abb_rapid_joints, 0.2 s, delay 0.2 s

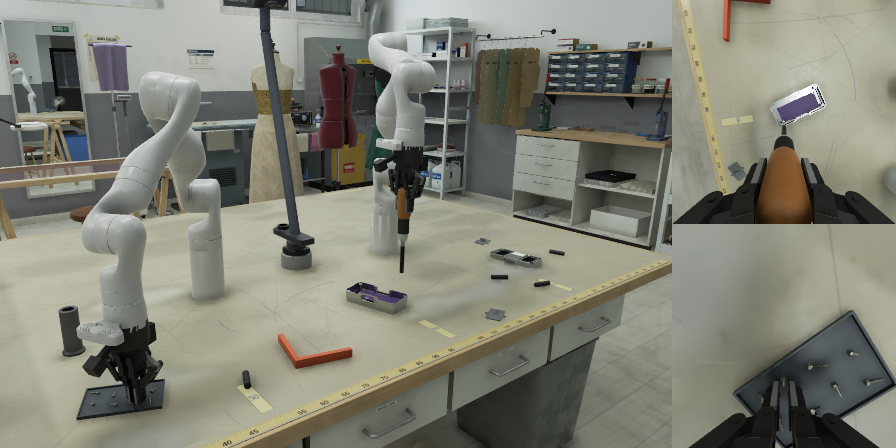R joints -29 50 15 87 -16 48 -8, 482 -652 28, -2 3 -100, -85 -53 0, 8. L joints 46 22 17 84 -9 75 -109, 437 62 286, -1 -4 -100, -99 14 0, 36. Camera 1424 -866 599, -78 56 -27, 58 81 0
T_ROB_R: MoveAbsJ [-29.3,49.6,14.7,86.7,-16.0,47.6,-7.7], vmax, fine, tool0;
T_ROB_R: g_MoveTo 8.0;
T_ROB_L: MoveAbsJ [45.6,21.8,17.4,84.1,-9.0,74.6,-109.0], vmax, fine, tool0;
T_ROB_L: g_MoveTo 35.9;

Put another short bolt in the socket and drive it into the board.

T_ROB_R: MoveAbsJ [-29.5,49.7,14.5,86.6,-16.1,47.6,-7.5], vmax, fine, tool0;
T_ROB_R: g_MoveTo 3.7;
T_ROB_L: MoveAbsJ [45.6,21.7,17.4,84.0,-9.0,74.8,-109.1], vmax, fine, tool0;
T_ROB_L: g_MoveTo 20.1;
